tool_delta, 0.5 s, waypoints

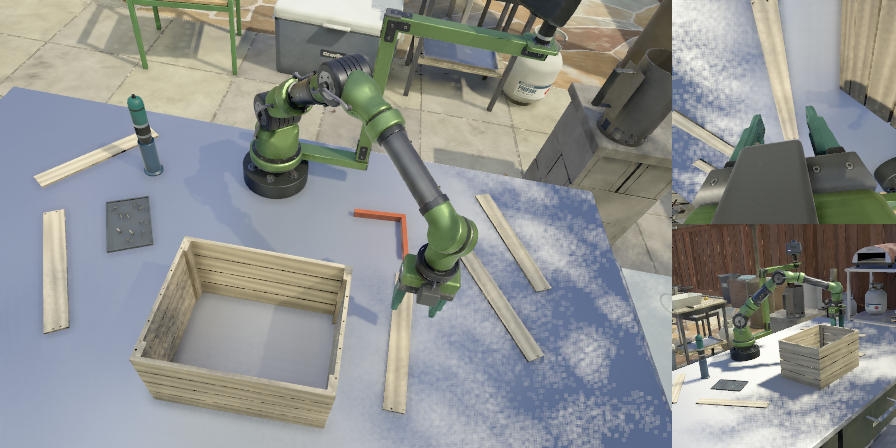R 235 708 398, 0 100 0, -99 0 17, 60. Camera 840, 9 77 63, 99 -12 0

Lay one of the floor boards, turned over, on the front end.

R505497618500500501500
